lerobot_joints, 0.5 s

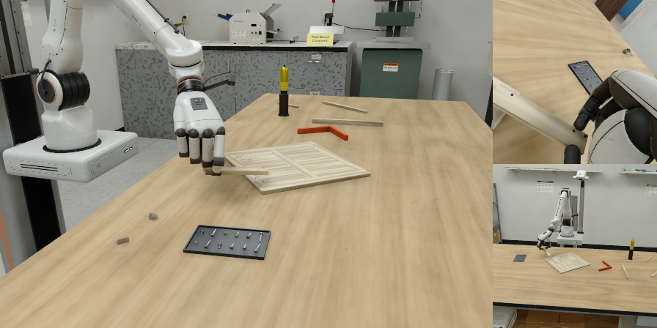R joints 9 11 120 -66 38 81, 594 -177 812, 1 -3 -100, 57 -82 3, 13, tips 24 42 154, 25 89 156, 9 64 89, -14 61 79, -31 59 72. Torso joints 380. Base. Camera 941 -1023 1167, -28 90 -34, 96 29 -1
{"j1.pos": 9.5, "j2.pos": 11.2, "j3.pos": 120.0, "j4.pos": -66.3, "j5.pos": 38.0, "j6.pos": 80.6, "grip.pos": 9, "thumb_x.pos": 23.7, "thumb_y.pos": 42.3, "thumb_z.pos": 153.9, "index_x.pos": 24.8, "index_y.pos": 88.6, "index_z.pos": 155.9, "middle_x.pos": 8.8, "middle_y.pos": 63.9, "middle_z.pos": 88.9, "ring_x.pos": -14.2, "ring_y.pos": 60.8, "ring_z.pos": 79.4, "little_x.pos": -31.2, "little_y.pos": 59.2, "little_z.pos": 72.1, "t1.pos": 380.0, "forward.pos": 0.0, "left.pos": 0.0, "turn_left.pos": 0.0}

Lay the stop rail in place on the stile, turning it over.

{"j1.pos": -3.1, "j2.pos": 11.4, "j3.pos": 120.5, "j4.pos": -66.7, "j5.pos": 44.4, "j6.pos": 85.8, "grip.pos": 0, "thumb_x.pos": 24.5, "thumb_y.pos": 50.3, "thumb_z.pos": 150.9, "index_x.pos": 26.0, "index_y.pos": 81.1, "index_z.pos": 152.8, "middle_x.pos": 8.9, "middle_y.pos": 64.0, "middle_z.pos": 88.8, "ring_x.pos": -14.4, "ring_y.pos": 61.2, "ring_z.pos": 79.1, "little_x.pos": -30.6, "little_y.pos": 59.2, "little_z.pos": 72.1, "t1.pos": 380.0, "forward.pos": 0.2, "left.pos": 0.2, "turn_left.pos": 0.0}
